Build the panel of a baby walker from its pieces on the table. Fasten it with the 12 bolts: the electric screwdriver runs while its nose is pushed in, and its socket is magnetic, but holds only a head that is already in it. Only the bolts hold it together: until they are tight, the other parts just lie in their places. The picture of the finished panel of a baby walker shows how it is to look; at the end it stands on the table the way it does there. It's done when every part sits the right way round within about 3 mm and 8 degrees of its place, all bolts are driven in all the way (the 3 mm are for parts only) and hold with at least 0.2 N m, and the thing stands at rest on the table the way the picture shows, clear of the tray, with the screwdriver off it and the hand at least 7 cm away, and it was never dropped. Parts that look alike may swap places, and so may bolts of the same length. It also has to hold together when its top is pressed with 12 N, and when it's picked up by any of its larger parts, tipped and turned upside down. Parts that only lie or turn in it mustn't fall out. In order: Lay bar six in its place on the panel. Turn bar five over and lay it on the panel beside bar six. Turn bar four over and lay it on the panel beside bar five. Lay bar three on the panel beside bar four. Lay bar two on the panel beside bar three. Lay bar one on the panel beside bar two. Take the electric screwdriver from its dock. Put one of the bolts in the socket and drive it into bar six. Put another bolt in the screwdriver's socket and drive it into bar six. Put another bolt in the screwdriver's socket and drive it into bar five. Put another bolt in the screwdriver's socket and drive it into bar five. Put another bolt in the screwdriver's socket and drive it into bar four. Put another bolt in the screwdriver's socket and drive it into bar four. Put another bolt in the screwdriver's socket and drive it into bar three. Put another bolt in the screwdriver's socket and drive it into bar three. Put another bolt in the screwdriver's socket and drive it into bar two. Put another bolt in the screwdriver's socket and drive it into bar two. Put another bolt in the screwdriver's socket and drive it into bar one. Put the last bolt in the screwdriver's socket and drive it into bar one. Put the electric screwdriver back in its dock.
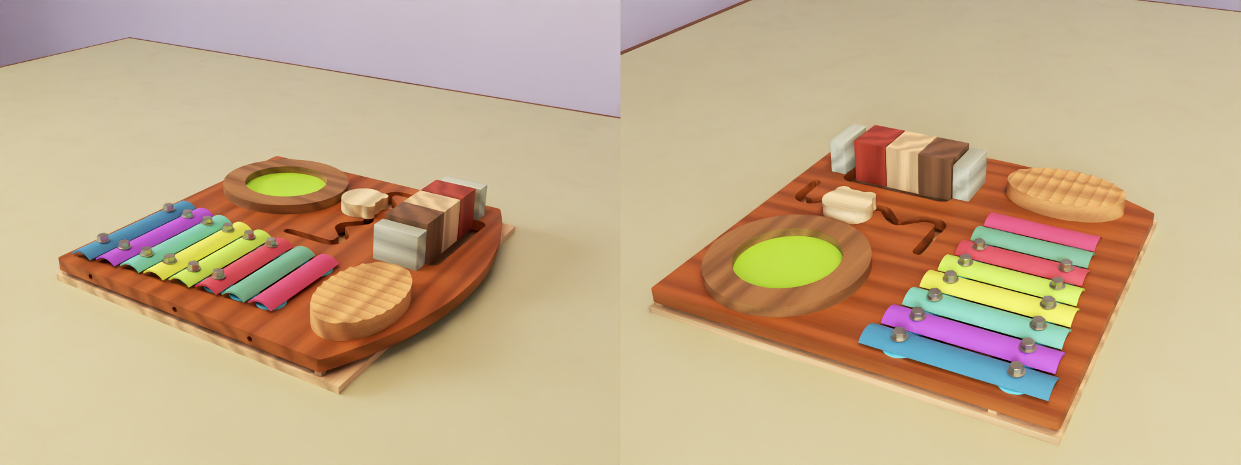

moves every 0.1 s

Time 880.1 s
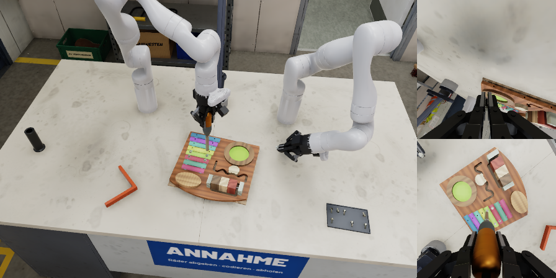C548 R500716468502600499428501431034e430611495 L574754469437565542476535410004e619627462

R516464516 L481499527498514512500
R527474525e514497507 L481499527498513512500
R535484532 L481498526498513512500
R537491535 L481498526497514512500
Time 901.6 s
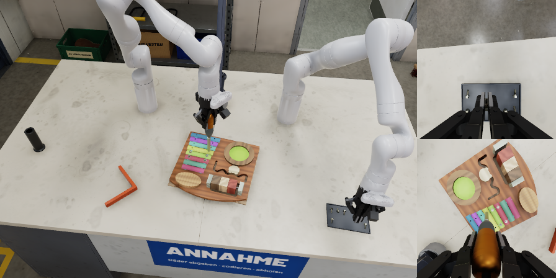C548 R501726473501600499428500431034e433612493 L630756391499598482401502517004e629627466

R499504500
hold
R500504500
hold
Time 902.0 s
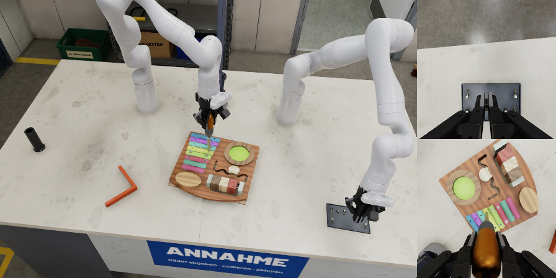C548 R501726472501600499428501431034e433612493 L630756391499598482401502517004e629627466

hold
R500504500
hold
R499504500
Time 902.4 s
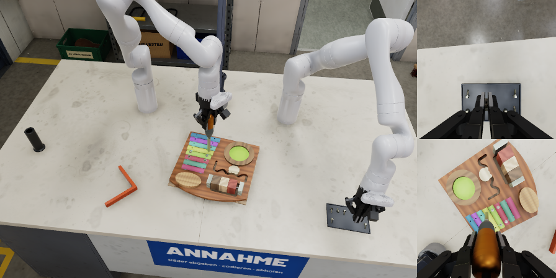C548 R501726472501600499428500431034e433612492 L630756391499598482401502517004e629627466

hold
R499504500
hold
hold
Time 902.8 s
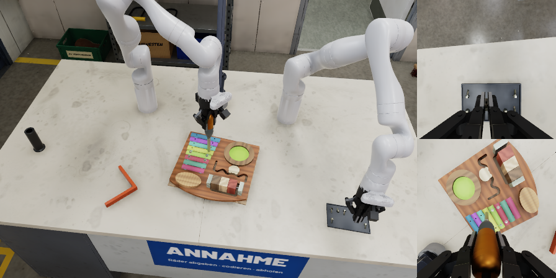C548 R501726473502600499428501431034e433612493 L630756391499598482401502517004e629627466

R500504500
hold
hold
R499504500
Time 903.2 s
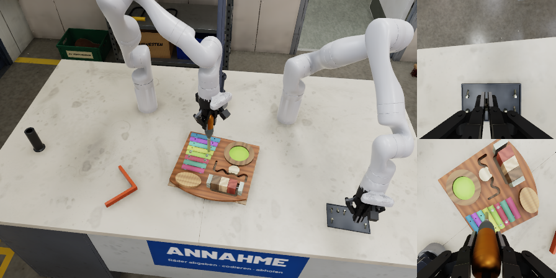C548 R501727473501600499428500431034e433612492 L630756391499598482401502517004e629627466

hold
hold
R500504500
hold
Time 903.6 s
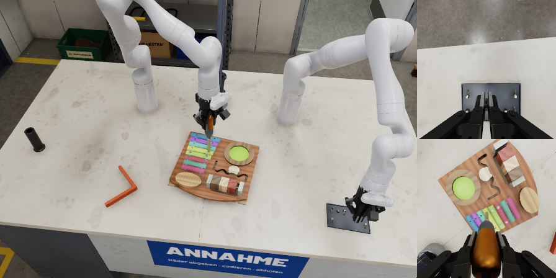C548 R501727473501600499428501431034e433612492 L630756391499598482401502517004e629627466

hold
hold
R499504500
hold
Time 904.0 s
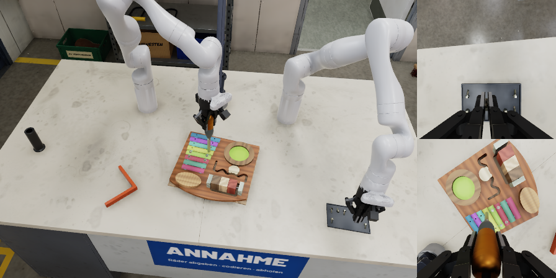C548 R501727473502600499428501431034e433612492 L630756391499598482401502517004e629627466

hold
hold
R500504500 L499500501
L496500505502499501500
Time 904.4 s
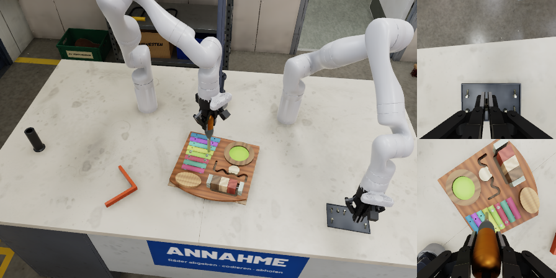C548 R501727473501600499428500431034e433612492 L630756392499598482401502517004e629627466

L492499512504498501500
L484499522508496502500
L477500532512494502500
L472500539514492503500
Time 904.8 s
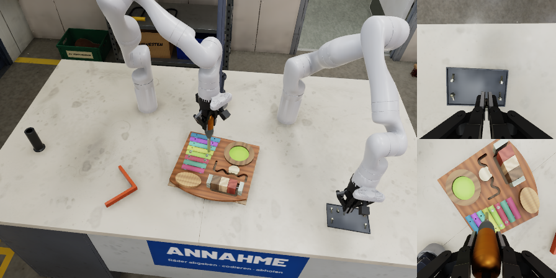C548 R501727473501600499428500431034e433612492 L622756402496600495401497510004e625625466

L470498542515491504500
L469498544516492504500e491497499
L468500545517492504500
L468499544516492504500
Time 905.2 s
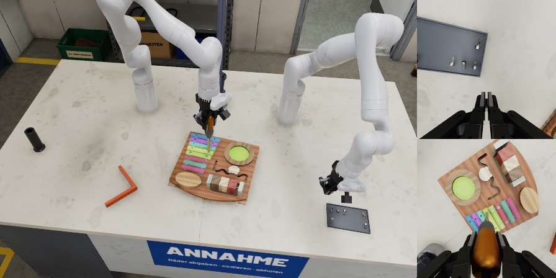C548 R501727473501600499428500431034e433612492 L609756420490598516401491496004e620624466

R499502500 L468498545516491504500
R499497500 L468498545516491504500
R499490500 L467498544516492504500
R500481500 L467498544516492504500
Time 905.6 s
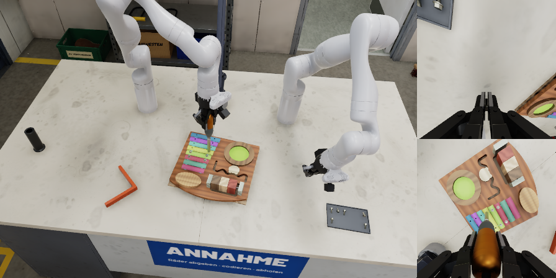C548 R501725473502600499428501431034e432612493 L595755439482592535403488481004e616623465

R502469500 L467499545516491505500
R505463503 L468499544516491505500
R511462509 L469499544516491505500
R522469518 L468498544516492504500
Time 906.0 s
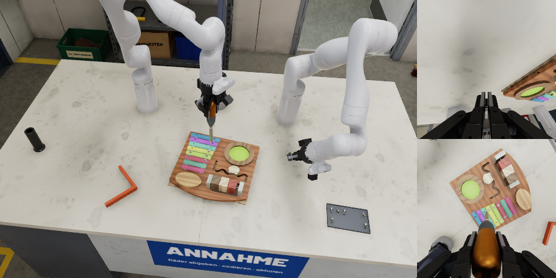C548 R504710475502600499428501431034e432608499 L582755458470580552407488465004e615626462

R531480526 L468498544516492504500
R536488530e524503498 L468497543516491504500e505512489
R537491531 L469497543516491504500
R537494532 L469497543515491504500
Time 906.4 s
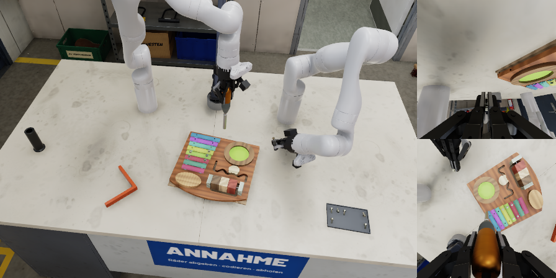C548 R517706486501600499428500431034e441609500 L570754474461567563412492453004e616630457

R538494532 L468498544515491505500
R538495532 L468498543515491505500
R536494532 L469498541515492504500
R534494530 L470498539512493503500
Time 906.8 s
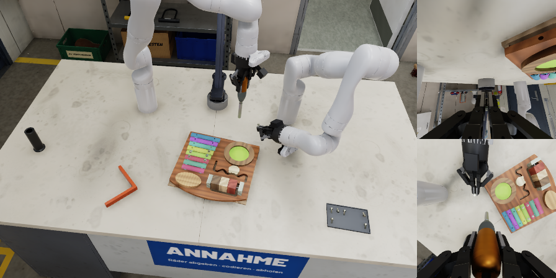C548 R535703501501600499428500431034e455611501 L554753494448547571419500441004e618639450

R530494526 L473498535509494502500
R522496519 L481499525505496501500
R513498511 L488500515
R507499504 L495500506
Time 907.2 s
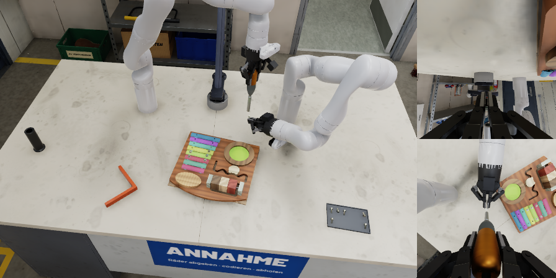C548 R543702508501600499428500431034e464614503 L547753504444541572422503438004e617645446

L499500502
R500498500
hold
hold
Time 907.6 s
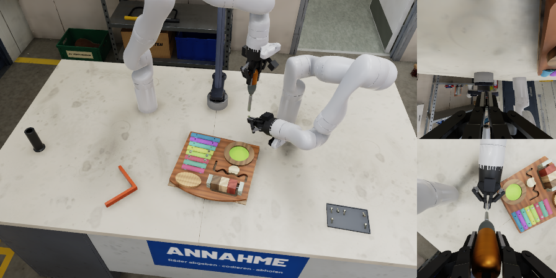C548 R543702509501600499428500431034e464614503 L547753504444542572422502437004e617644446

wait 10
R500500500
R501503499
R501508498
R501512497
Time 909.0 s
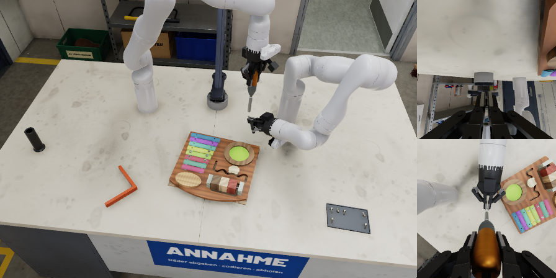C548 R543704508501600499428500431034e465614502 L547753504444542572422502437004e617644446

R501512498e502505493
R501509498
R501506500
R500503500
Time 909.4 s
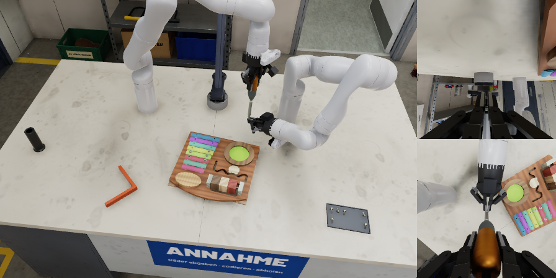C548 R544708508502600499428500431034e466616500 L547753504444542572422502437004e617644446

R499503500
R500503499
R500504499
R500505500 L500498501500500501500
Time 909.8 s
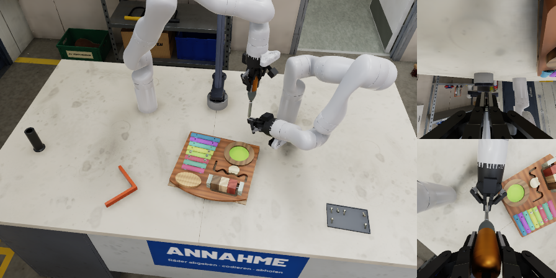C548 R544709507502600499428501431034e466616500 L547753504444542571422502437004e617644446

R499505500
R499506500
R499506500 L500498500
R499506500
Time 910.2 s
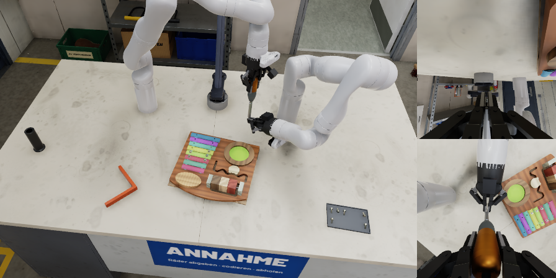C548 R544710508502600499428501431034e466616500 L547753504444542571422502437004e618644446

hold
hold
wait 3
L500498500
hold
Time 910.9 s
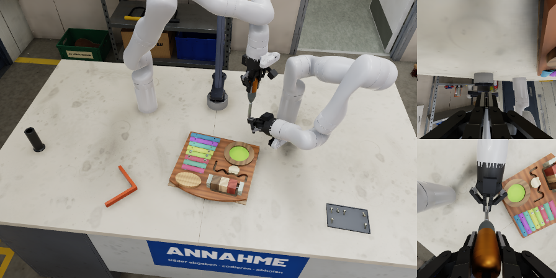C548 R544711507502600499428501431034e466616500 L547753504444542571422502437004e618645446

hold
hold
hold
hold
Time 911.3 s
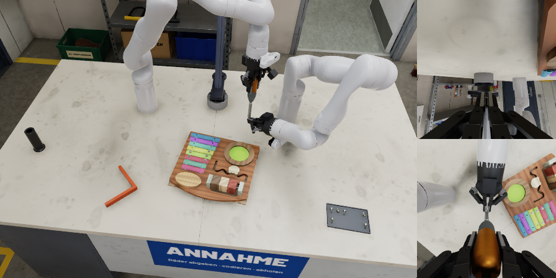C548 R544711507502600499428501431034e466616500 L547753504444542571422502437004e618645446

hold
R500502500
R500501500
R500501500 L500499500501500500514
